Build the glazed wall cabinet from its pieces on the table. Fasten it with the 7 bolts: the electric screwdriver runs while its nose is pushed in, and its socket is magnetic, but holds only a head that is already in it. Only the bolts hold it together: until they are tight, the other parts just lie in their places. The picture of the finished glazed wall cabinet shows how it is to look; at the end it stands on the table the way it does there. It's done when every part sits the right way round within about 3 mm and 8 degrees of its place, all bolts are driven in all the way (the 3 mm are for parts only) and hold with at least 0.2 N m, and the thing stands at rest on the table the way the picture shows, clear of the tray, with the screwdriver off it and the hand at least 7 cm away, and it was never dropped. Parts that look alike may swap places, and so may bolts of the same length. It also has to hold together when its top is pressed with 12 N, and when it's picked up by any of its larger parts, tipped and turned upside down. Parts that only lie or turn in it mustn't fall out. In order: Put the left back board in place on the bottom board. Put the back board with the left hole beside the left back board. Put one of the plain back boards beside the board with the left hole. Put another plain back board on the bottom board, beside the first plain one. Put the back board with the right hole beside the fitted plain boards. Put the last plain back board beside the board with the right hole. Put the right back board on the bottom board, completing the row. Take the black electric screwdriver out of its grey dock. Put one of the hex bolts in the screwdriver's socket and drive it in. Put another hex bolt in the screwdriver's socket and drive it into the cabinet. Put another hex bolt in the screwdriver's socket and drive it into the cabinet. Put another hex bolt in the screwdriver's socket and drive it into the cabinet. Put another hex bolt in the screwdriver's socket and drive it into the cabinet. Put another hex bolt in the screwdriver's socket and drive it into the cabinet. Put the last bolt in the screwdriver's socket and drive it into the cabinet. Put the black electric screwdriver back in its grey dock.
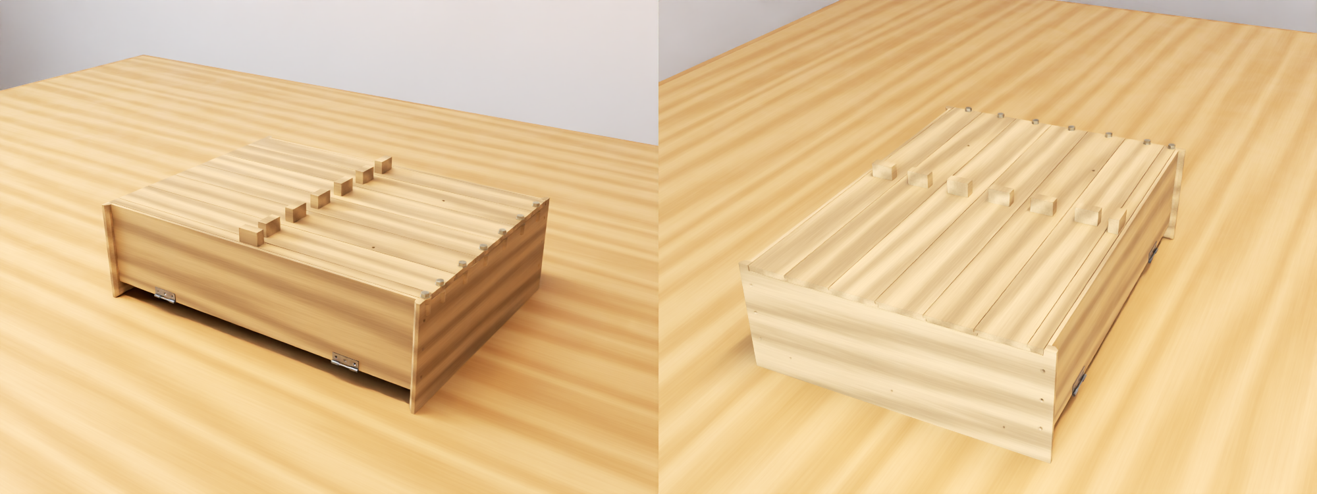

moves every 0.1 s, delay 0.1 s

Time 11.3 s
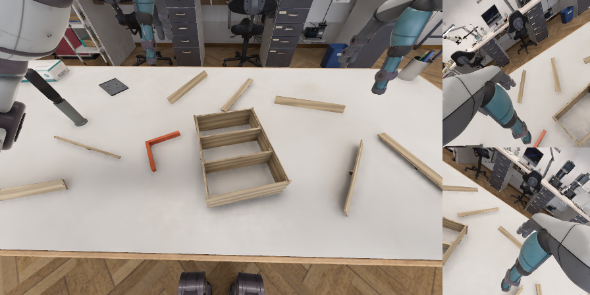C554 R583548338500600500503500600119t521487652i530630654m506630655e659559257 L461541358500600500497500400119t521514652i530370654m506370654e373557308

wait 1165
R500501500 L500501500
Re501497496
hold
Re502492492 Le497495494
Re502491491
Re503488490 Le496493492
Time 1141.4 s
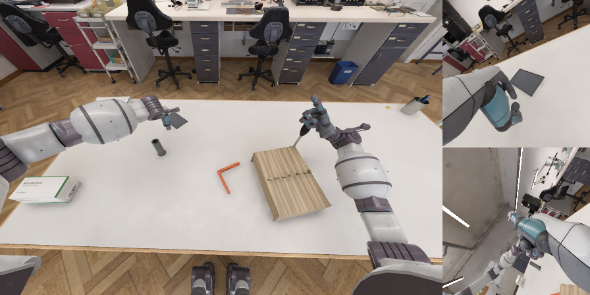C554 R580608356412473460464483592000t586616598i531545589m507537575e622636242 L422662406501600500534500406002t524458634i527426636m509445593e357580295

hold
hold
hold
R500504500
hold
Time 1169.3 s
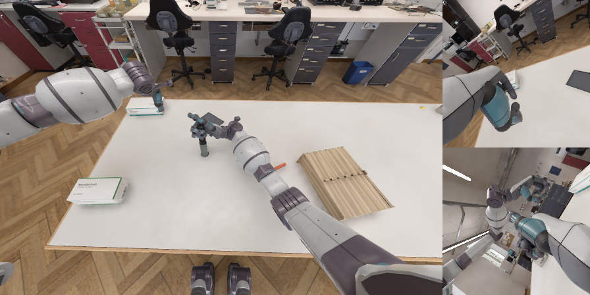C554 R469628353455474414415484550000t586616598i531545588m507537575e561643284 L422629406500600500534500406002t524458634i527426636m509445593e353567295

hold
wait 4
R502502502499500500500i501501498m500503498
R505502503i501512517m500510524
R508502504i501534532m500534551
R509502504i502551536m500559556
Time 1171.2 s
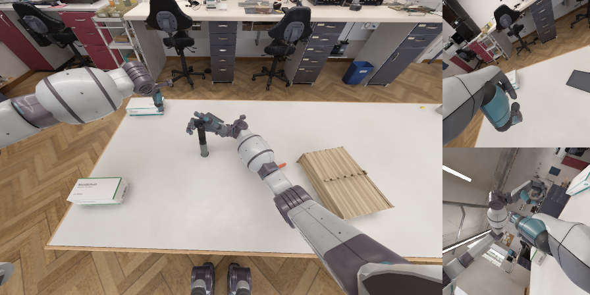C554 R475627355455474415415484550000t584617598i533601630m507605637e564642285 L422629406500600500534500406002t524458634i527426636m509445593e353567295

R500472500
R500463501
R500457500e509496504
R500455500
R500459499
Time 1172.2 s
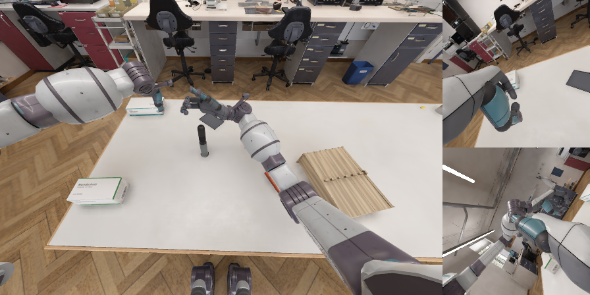C554 R475599356455474415415484550000t584617598i534601630m507605637e569639288 L422629406500600500534500406002t524458634i527426636m509445593e353567295

hold
hold
hold
hold
hold
hold
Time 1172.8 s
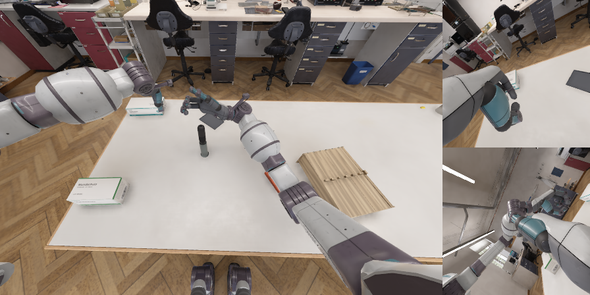C554 R475599355455474415415484550000t584617598i534601630m507605637e569639288 L422629406500600500534500406002t524458634i527426636m509445593e353567295

hold
hold
hold
hold
hold
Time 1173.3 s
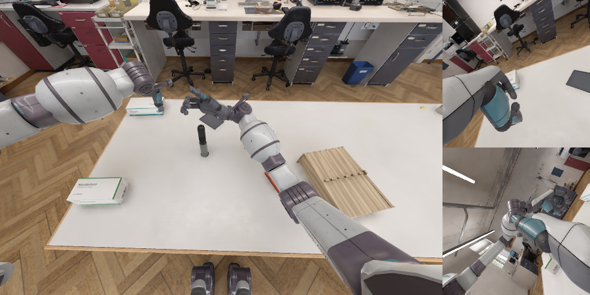C554 R475599355455474415415484550000t584617598i534601630m507605637e569639288 L422629406500600500534500406002t524458634i527426636m509445593e353567295

done
